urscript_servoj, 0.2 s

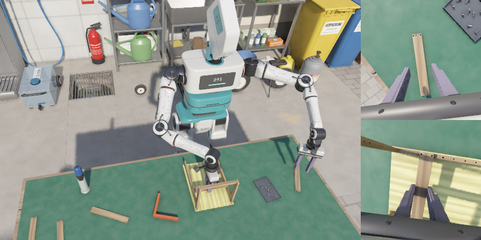R joints 59 22 -69 75 -122 87 139, 542 -132 57, 8 0 -100, -100 2 -8, 30. L joints 91 54 -119 68 -74 55 -19, 557 429 80, 15 -9 -98, -47 -88 1, 54. Torso joints 400. Base. Camera 1283 -536 1395, -68 20 -71, 24 97 4
servoj([1.0370, 0.3921, -1.1973, 1.3143, -2.1326, 1.5262, 2.4191]) # right
rq_move(196) # right
servoj([1.5943, 0.9458, -2.0799, 1.1859, -1.2928, 0.9596, -0.3402]) # left
rq_move(147) # left
set_torso([0.400])
set_base([0.000, 0.000, 0.0000])

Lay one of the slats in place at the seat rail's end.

servoj([1.0368, 0.3906, -1.1961, 1.3077, -2.1288, 1.5252, 2.4136]) # right
rq_move(205) # right
